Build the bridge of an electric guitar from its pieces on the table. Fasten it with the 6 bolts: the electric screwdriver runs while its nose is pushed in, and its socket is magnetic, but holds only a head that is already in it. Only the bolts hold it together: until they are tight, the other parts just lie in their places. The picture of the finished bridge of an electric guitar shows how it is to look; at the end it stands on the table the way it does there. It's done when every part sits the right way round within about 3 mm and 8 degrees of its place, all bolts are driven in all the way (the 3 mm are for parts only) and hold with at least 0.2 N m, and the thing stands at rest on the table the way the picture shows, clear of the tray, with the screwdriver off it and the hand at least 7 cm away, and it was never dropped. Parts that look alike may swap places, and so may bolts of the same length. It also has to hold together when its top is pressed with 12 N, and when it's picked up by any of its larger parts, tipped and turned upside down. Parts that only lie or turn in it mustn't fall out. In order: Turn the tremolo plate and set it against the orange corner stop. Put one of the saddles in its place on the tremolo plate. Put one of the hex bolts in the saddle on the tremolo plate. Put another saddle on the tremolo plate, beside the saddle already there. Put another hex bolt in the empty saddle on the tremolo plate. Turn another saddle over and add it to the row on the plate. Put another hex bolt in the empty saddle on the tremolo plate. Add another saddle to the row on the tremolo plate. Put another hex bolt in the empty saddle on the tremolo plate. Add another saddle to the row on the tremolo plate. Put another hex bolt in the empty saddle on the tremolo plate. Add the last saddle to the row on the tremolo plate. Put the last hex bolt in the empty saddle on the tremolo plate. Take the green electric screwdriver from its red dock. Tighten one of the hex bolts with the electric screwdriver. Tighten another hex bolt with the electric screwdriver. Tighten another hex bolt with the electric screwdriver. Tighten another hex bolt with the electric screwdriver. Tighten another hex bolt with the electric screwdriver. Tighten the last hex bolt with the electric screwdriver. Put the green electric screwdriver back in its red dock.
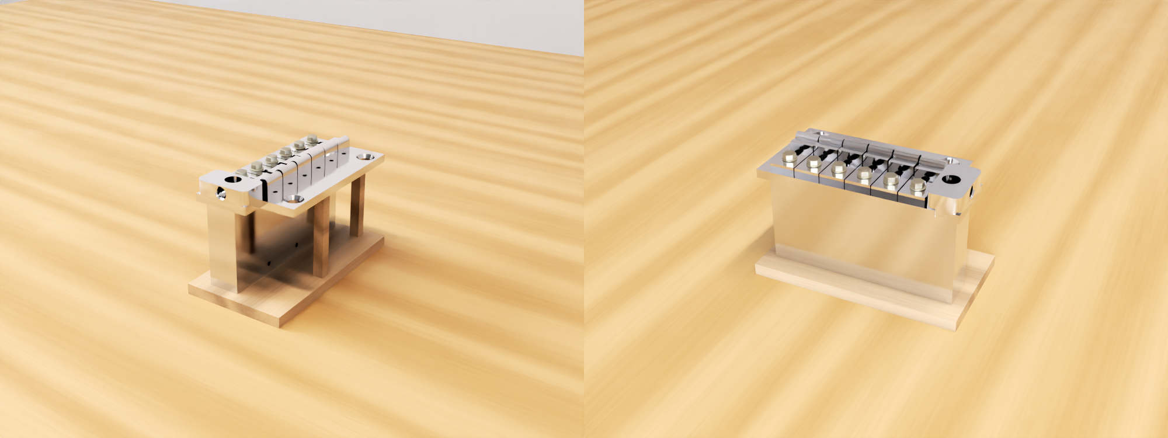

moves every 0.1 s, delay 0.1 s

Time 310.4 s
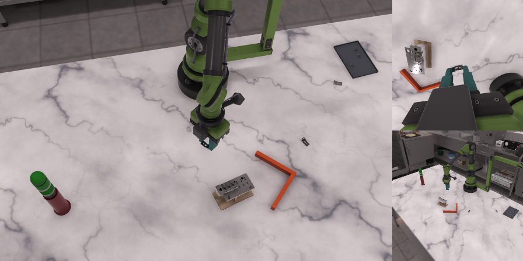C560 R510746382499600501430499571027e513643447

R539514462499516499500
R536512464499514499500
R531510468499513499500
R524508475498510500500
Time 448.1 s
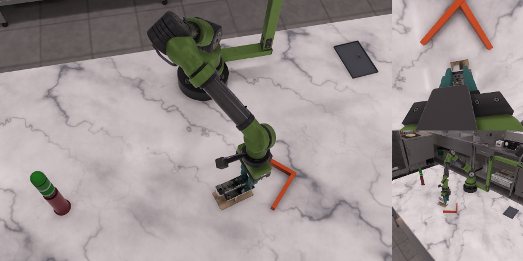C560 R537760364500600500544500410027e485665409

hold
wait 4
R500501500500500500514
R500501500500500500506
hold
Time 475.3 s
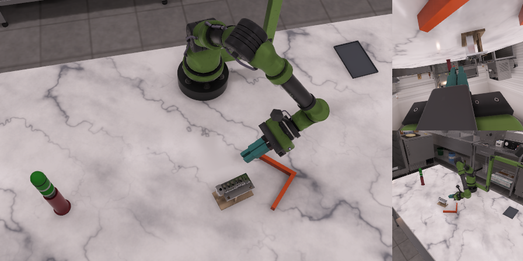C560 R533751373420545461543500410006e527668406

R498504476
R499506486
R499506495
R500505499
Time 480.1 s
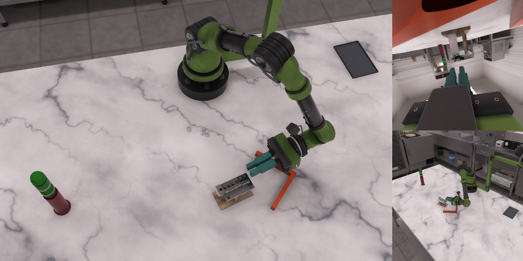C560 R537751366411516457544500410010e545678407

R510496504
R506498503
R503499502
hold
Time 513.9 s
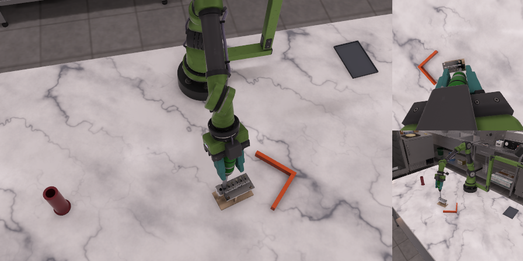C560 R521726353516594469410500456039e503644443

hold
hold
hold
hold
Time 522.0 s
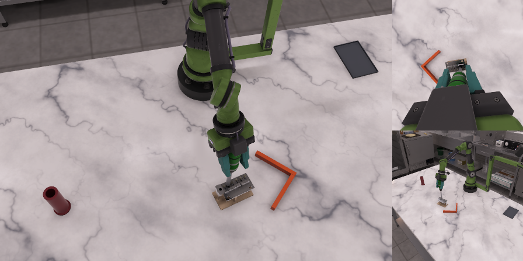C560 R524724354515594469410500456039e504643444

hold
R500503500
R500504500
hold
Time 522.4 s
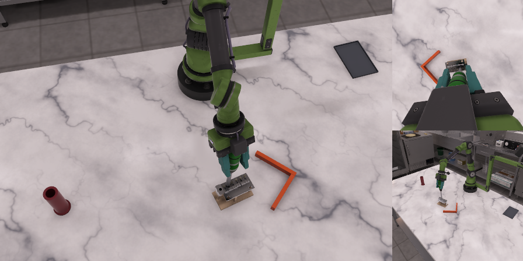C560 R524725354516594469410500456039e504643444

R500503500
hold
R500504500
hold
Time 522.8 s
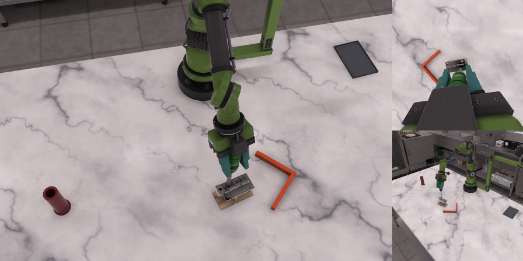C560 R524725354515594470410501456039e504644444

R500505500
R500507500
R500508500
R500508500
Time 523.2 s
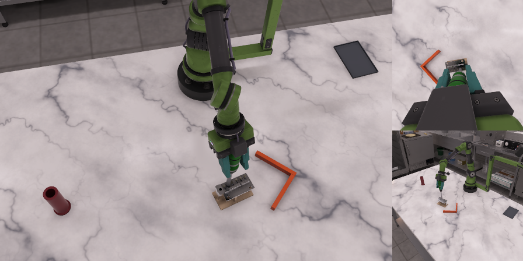C560 R524726354515594470410501456039e504644444

R500509500
R500510500
hold
hold
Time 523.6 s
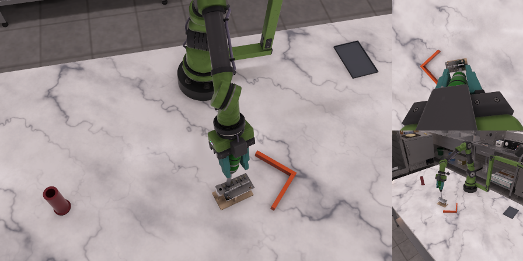C560 R524726354515594470410500456039e504644443

hold
hold
hold
hold
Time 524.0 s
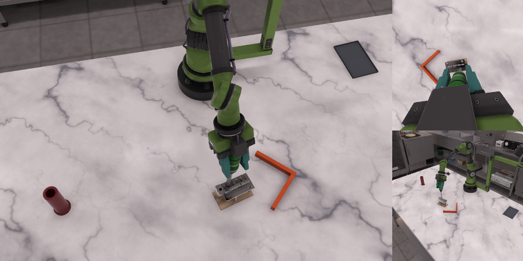C560 R524726354515594470410500456039e504644443

hold
R500510501
hold
hold
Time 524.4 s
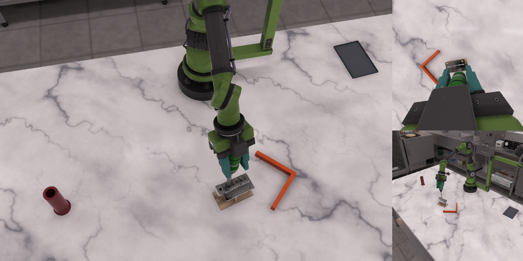C560 R524726354515594470410500456039e504644443

R499510500
hold
hold
R500510501
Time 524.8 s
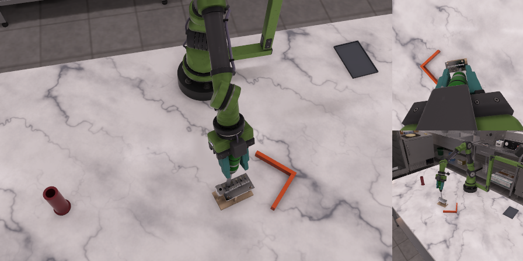C560 R524726354515594470410501456039e504644443

hold
R500511501
hold
hold
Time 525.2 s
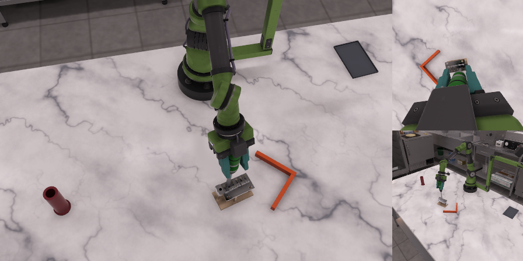C560 R524726354515594470410500456039e504644443

hold
hold
hold
hold
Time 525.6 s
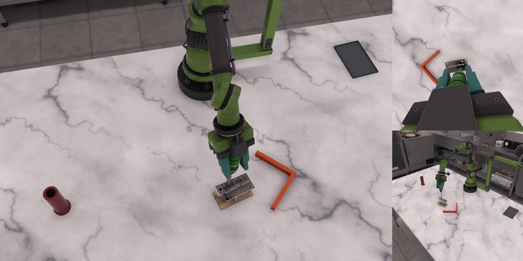C560 R524726354515594470410500456039e504644443

hold
hold
R499510500
hold
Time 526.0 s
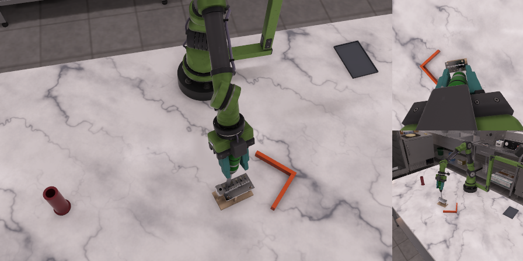C560 R524726354515594470410500456039e504644443

hold
hold
hold
hold
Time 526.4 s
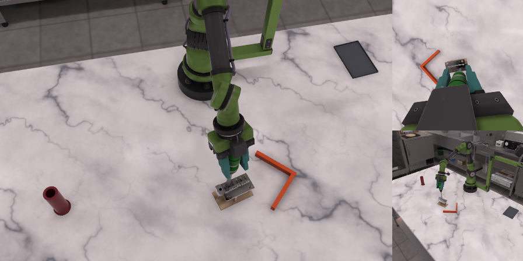C560 R524726354515594470410501456039e504644443

hold
hold
R500502500
R500486498
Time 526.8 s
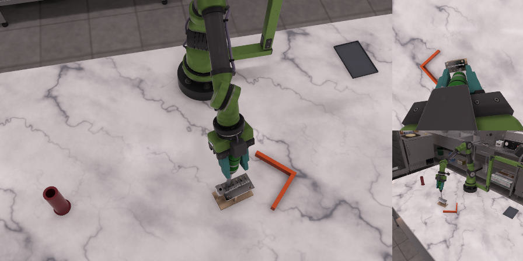C560 R524726354515594470410501456039e504644443

R500476498
R500480500
R499493503
R499500502
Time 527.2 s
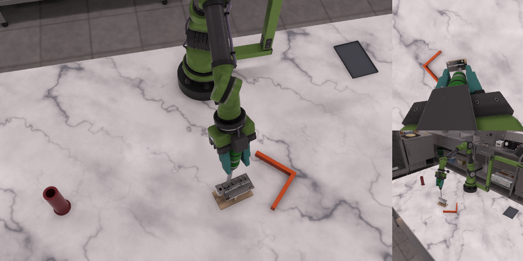C560 R524720354515594469410500456039e504643445

R500501501
R500500500
hold
hold
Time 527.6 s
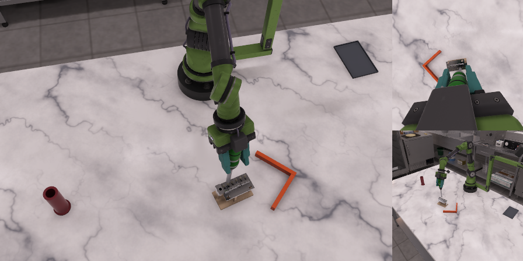C560 R524720355515594469410500456039e504643446

hold
hold
hold
hold
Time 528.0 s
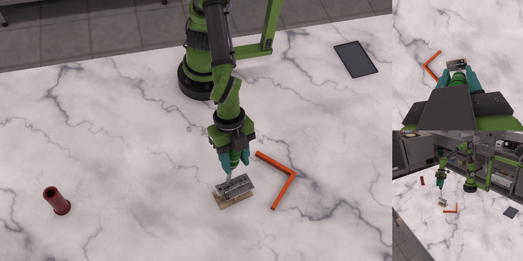C560 R524720355515594469410500456039e504643446

hold
hold
hold
hold
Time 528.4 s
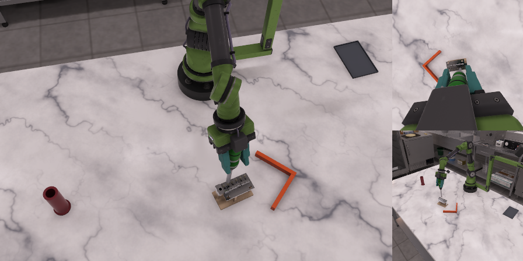C560 R524720355515594469410500456039e504643446

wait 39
R501500501
R504501502
R506502502
R507504502
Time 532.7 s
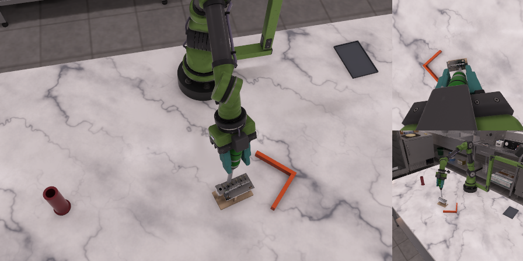C560 R525721355515594469410500456039e505643446

R506506503
R503505502
R501502501
hold
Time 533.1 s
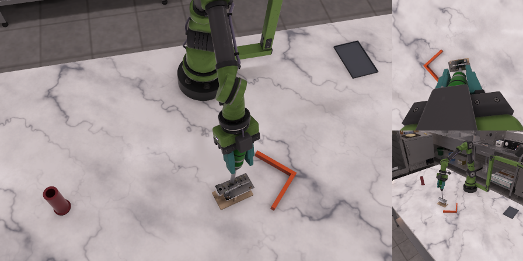C560 R527723356515594469410500456039e505643446

hold
R499499500
hold
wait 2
R500500500
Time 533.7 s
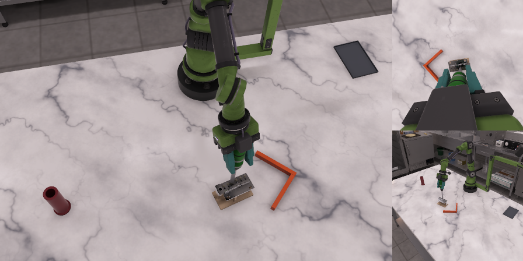C560 R527723356515594469410500456039e505643446

hold
R500501500
R500502500
R500502499
hold
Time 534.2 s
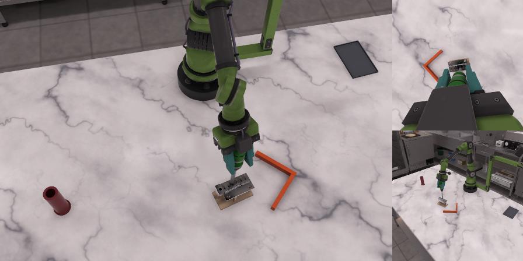C560 R527724356515594469410500456039e505643445

R500501500
R501501500
R502501501
R502501501
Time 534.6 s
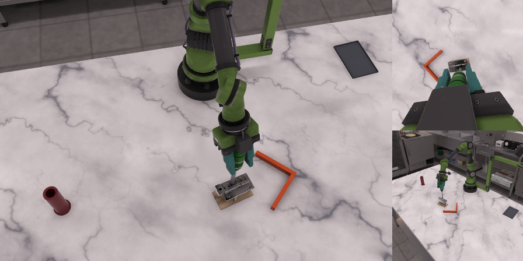C560 R527724356515594469410500456039e505643445

R502501502
R501501503
R500501503
R499501502
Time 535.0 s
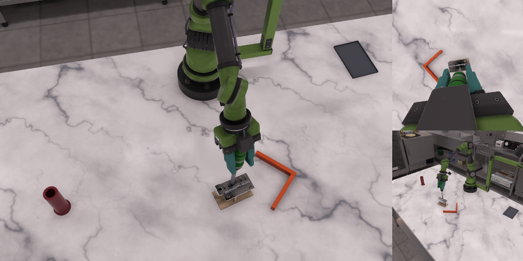C560 R527724356514594468410499456039e505643446

R499502501
hold
R500503500
hold
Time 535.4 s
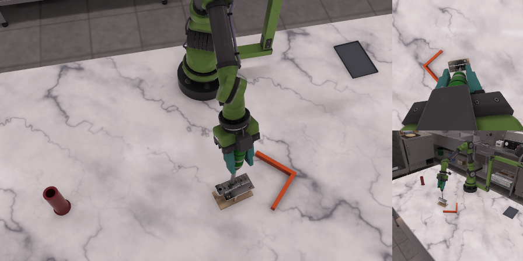C560 R527724356515594468410499456039e505643446

R500503500
hold
R500504500
hold
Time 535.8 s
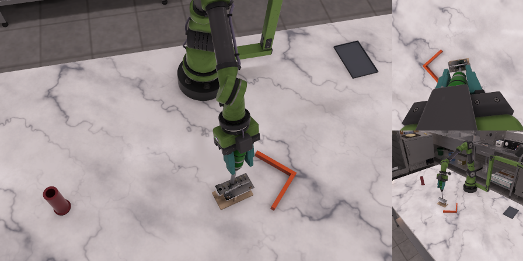C560 R527724356515594469410500456039e505643446

hold
R499503500
hold
R499504500
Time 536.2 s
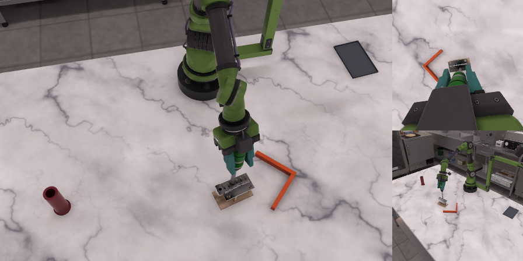C560 R527725356515594469410500456039e505643445

R500505500
R500506500
R500507499
R499508499
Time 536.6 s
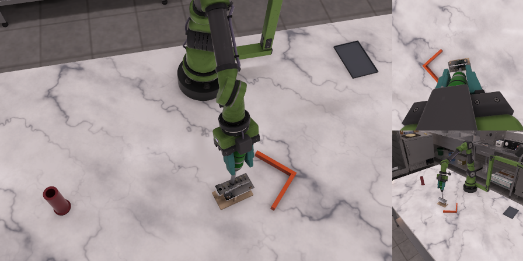C560 R527726356515594469410500456039e505643445

R499509500
hold
R500509500
hold
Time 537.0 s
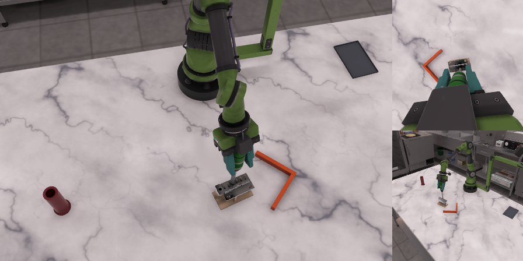C560 R527726356515594470410500456039e505643445

hold
R499509500
hold
hold
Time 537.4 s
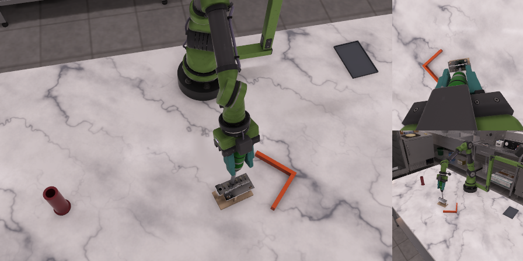C560 R527726356515594470410500456039e505643445

R500509500
hold
hold
R499509500
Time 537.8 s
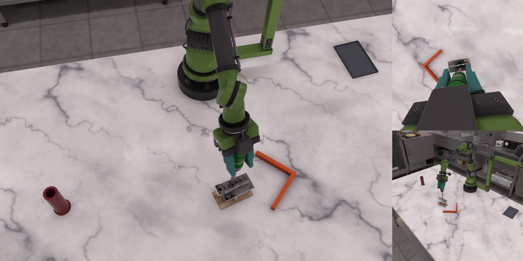C560 R527726356515594470410500456039e505643445

hold
hold
R500510500
hold
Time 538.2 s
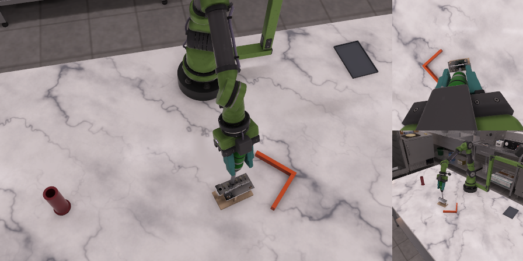C560 R527726356515594470410500456039e505643445

hold
R499510500
hold
hold
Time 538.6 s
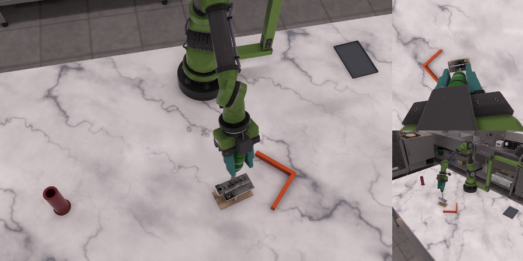C560 R527726356515594470410500456039e505643445

hold
hold
hold
hold
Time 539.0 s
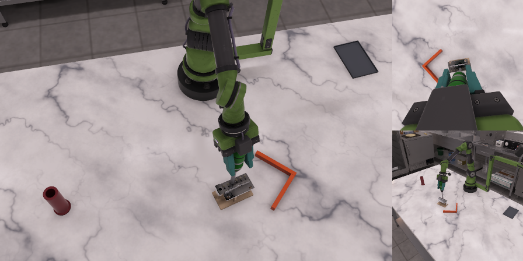C560 R527726356515594470410500456039e505643444

hold
hold
hold
hold
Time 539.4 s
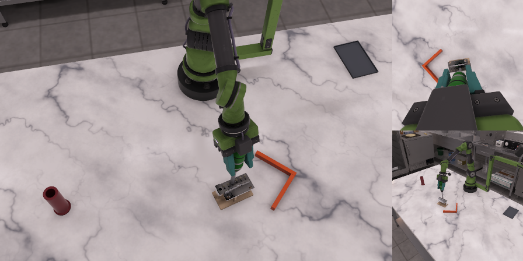C560 R527726356515594469410500456039e505643445

hold
hold
hold
hold
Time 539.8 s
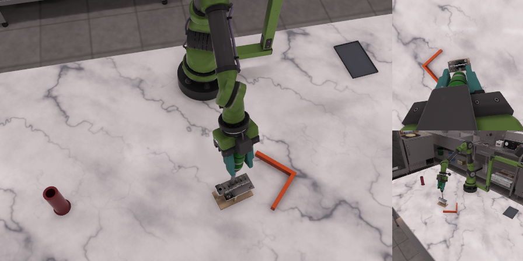C560 R527726356515594469410500456039e505643445

R500503499
R501488497
R501477496
R500480498
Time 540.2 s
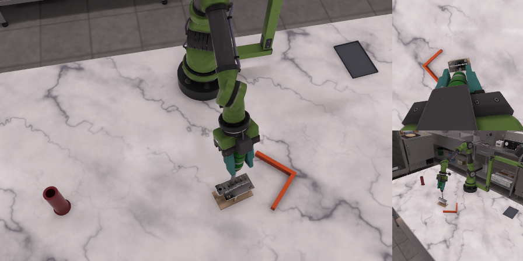C560 R527725356515594470410500456039e505643445

R498490502
R499498502
hold
hold
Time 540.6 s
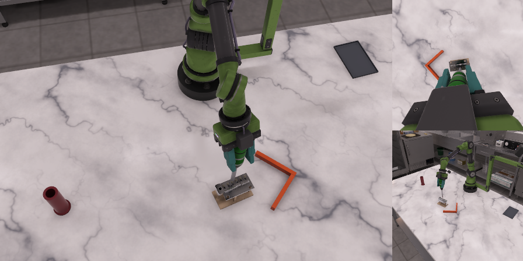C560 R527720356515594469410500456039e505643447

hold
hold
hold
hold
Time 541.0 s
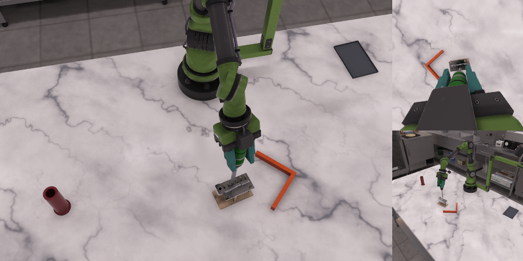C560 R527720356515594469410500456039e505643447

hold
hold
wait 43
R501500500
R503501502
